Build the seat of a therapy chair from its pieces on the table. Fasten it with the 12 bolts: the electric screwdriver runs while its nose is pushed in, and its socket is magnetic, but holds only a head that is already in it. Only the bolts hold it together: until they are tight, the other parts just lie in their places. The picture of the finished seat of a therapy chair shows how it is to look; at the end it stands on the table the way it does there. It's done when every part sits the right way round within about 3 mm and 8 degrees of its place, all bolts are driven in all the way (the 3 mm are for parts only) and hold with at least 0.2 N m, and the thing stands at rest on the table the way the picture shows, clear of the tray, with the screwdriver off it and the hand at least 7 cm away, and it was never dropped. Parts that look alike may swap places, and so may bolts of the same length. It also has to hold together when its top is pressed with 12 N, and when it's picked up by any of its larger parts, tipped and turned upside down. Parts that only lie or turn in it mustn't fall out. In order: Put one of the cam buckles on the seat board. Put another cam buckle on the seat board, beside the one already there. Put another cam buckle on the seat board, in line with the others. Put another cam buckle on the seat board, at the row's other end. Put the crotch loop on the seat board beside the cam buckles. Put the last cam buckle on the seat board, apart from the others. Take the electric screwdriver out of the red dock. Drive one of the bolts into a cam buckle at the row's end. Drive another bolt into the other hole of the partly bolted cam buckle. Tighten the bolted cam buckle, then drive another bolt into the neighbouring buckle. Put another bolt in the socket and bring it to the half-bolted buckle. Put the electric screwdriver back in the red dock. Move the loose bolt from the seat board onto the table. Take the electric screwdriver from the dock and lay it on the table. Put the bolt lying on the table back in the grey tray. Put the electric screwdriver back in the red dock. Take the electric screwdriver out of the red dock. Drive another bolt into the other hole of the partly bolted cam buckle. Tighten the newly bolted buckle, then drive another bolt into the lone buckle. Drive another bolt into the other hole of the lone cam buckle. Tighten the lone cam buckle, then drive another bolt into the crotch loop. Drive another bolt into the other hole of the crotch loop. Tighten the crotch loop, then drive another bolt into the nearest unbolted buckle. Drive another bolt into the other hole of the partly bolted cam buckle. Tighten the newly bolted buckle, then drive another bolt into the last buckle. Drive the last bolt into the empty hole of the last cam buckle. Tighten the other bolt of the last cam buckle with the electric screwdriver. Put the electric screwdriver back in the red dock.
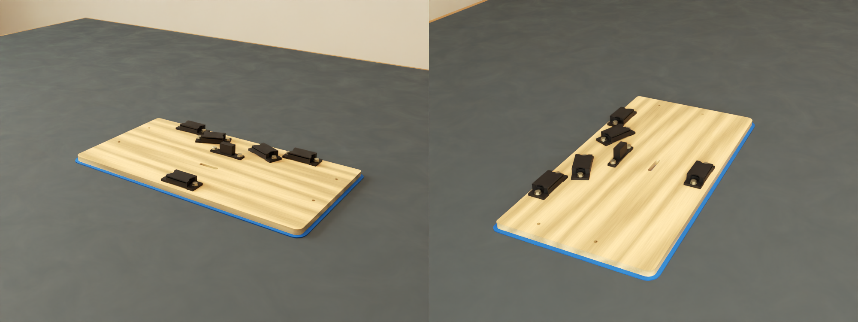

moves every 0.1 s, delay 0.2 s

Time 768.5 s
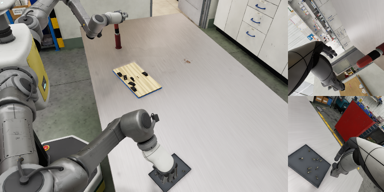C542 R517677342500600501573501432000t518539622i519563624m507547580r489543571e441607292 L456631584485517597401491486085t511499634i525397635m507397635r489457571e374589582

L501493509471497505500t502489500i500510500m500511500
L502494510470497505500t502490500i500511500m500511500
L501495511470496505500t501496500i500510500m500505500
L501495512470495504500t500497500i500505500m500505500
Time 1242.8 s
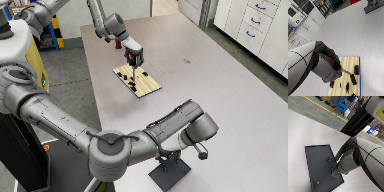C542 R525692361500600496401501510000t518539622i519563624m507547580r489544572e477620324 L486660488497600505408496538019t515469634i526434635m508434635r489453560e416577564

Lt493469488
Lt493469488
Lt493469488
Lt493469488
Lt493469488
Lt493469488
Lt493469488
Lt493469488
Lt493469488
Lt493469488
Lt493469488
R497501497500498500500 L499502500t493469488
R495505492500495500500e500500500 L499506500t493469488
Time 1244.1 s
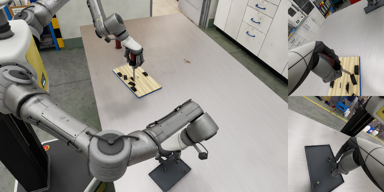C542 R525692361500600496401501510000t518539622i519563624m507547580r489544572e477620324 L486660488497600505408496538019t515469634i526434635m508434635r489453560e416577564

R495508489500493500500 L499508501t493469488
R495508488500493500500 L499508501t493469488
R495508492 L499506500t493469488e505504499
R497505498 L500502500t493469488
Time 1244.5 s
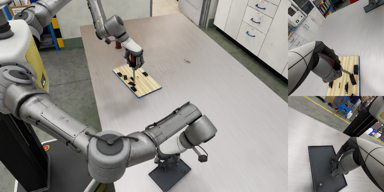C542 R524695358500600496400500502000t518539622i519563624m507547580r489544572e476620323 L487663488497600505408496538019t515469634i526434635m508434635r489453560e417580564

R498503501 L498500501t493469488
L495500502t493469488
L498499502t493469488
Ri499502502 L502499501t493469488
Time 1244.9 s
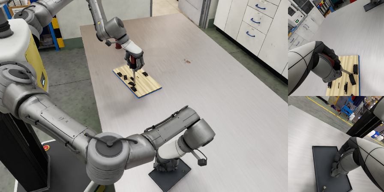C542 R523697356500600496400500500000t518539622i519561622m507547580r489544572e476620323 L486665488497600505408496538019t515469634i526434635m508434635r489453560e417580564

L501499501t493469488
Ri499503502 L496499502t493469488
L497499500t493469488
Ri499504502 L501499498t493469488
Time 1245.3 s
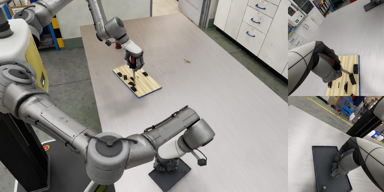C542 R523697356500600496400500500000t518539622i519561623m507547580r489544572e476620323 L486665489497600505408496538019t515469634i526434635m508434635r489453560e417580564

Ri499504502 L500500498t493469488
R499500500 L496499500t493469488
L497499501t493469488
L502499500t493469488
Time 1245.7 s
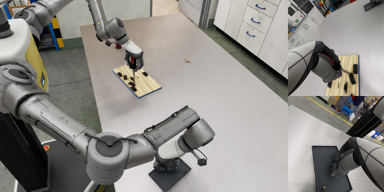C542 R523697356500600496400500500000t518539622i519563624m507547580r489544572e476620323 L486666488497600505408495538019t515469634i526434635m508434635r489453560e417581564

Ri499501501 L501499500t493469488
L497499501t493469488
Lt493469488
Lt493469488
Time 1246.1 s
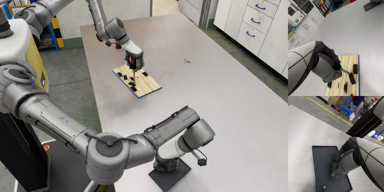C542 R523697356500600496400500500000t518539622i519563624m507547580r489544572e476620323 L486666488497600505408496538019t515469634i526434635m508434635r489453560e418581564

L500499500t493469488
Lt493469488
Lt493469488m499512495
Lt493469488
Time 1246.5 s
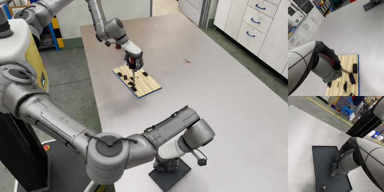C542 R523697356500600496400500500000t518539622i519563624m507547580r489544572e476620323 L486666488497600505408496538019t515469634i526434635m508434635r489453560e418581564

Lt493469488
Lt493469488
Lt493469488
Lt493469488
Lt493469488
Ri500501501 Lt493469488
Lt493469488
Lt493469488
Lt493469488
Lt493469488
Lt493469488
Lt493469488
Ri499500500 Lt493469488
Lt493469488
Lt493469488
Lt493469488
Lt493469488
Lt493469488
Lt493469488
Lt493469488
Lt493469488
Lt493469488
Lt493469488
Rt500501500i500499500 Lt493469488
R499501500t501504500i501496500 L499499499t493469488
Ri501495500 L500500499t493469488
R499501501t501504500 L501501499t493469488
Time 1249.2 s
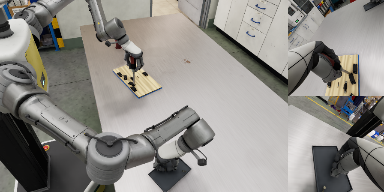C542 R523697356500600496400500500000t518540622i519562623m507547580r489544572e476621323 L486666488497600505408496538019t515469634i526434635m507434635r489453560e418581564

Rt501504500i500496500 Lt493469488
Rt500502500i500499500 L498500501t493469488
R500501500t500504498i500496498m500500497r500500497 L496500502t493469488
Rt500504498 L498500501t493469488
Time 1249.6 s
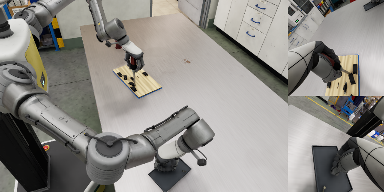C542 R523698356500600496400500500000t519544622i520557623m507547580r489544572e476621323 L487666488497600505408496538019t515469634i526434635m507434635r489453560e418581564

Rm500500496r500500497 L502499500t493469488
Rt500504499m500500497r500500497 L501499500t493469488i498514495
Rt500504499m500500497r500500497 L497499501t493469488
Rt500504499m500500497r500500497 L497499500t493469488
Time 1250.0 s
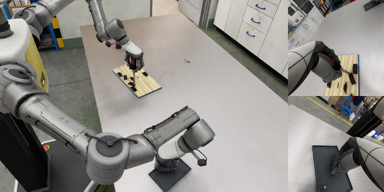C542 R523698356500600496400500500000t519544622i520556622m507547576r489544568e476621323 L487666488497600505408495538019t515469634i526434635m507434635r489453560e418582564

Rt500504499m500500497r500500497 L500499497t493470488
Rt500504499m500500497r500501497 L500499498t493469488
Rt500504499m500500497 L496500500t493469488
Rt500504499r500501498 L498500501t493469488
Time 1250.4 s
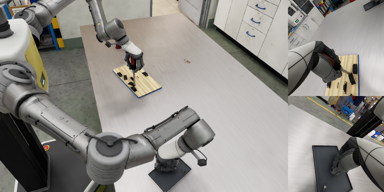C542 R523698356500600496400500500000t519545622i520557622m507547573r489544564e476621323 L487666488497600505408495538019t515469634i527434635m507434635r489453560e418582564

Rt500504499m500501498r500501499 L502500500t493469488
Rt500504499 L501500500t493469488
Rt500504499 L497500501t493469488
Rt500504499 Lt493469488
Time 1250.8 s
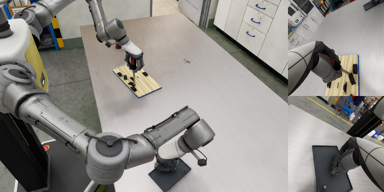C542 R523698356500600496400500500000t519545622i520557622m507548570r489545562e476621323 L487667488497600505408495538019t515470634i527434635m507434635r489453560e418582564

Rt500504499 L499500501t493469488
Rt500504499 L500501500t493469488e502499498
Rt500504499 L499503500t493469488
Rt500504499 L499504500t493469488
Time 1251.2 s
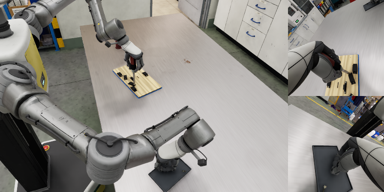C542 R523698356500600496400500500000t519545622i520557622m507548570r489545562e476621323 L486667488497600505408496538019t515470634i527434635m507434635r489453560e418582564

Rt500504499 L499505500t493469488
Rt500504499 Lt493469488
Rt500503499 Lt493469488
Rt500504499 Lt493469488
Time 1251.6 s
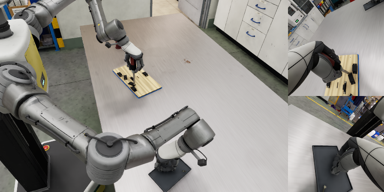C542 R523698356500600496400500500000t519545622i520557622m507548570r489545562e476621323 L486667488497600505408496538019t515470634i527434635m507434635r489453560e418582564

Rt500504499 Lt493469488
Rt500504499 Lt493469488
Rt500504499 Lt493469488
Rt500504499 Lt493469488
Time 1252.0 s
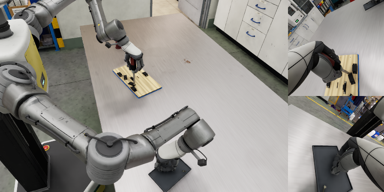C542 R523698356500600496400500500000t519545622i520557622m507548570r489545562e476621323 L486667488497600505408496538019t515470634i527434635m507434635r489453560e418582564

Rt500504499 Lt494469488
Rt500504499 Lt494469488
Rt500504498 Lt494469488
Rt500504498i501497499 Lt494469488
